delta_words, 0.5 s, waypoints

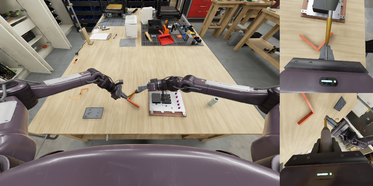R 13 497 392, -83 49 28, -54 -55 -64, 36. L -109 610 385, 56 83 0, 1 -1 -100, 3. Base. Head 0 55. Camera 725, 0 82 57, 100 0 0

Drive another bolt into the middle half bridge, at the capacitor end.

R up 1 tipaway 0 close 36 L right 3 up 4 close 3 B500500500
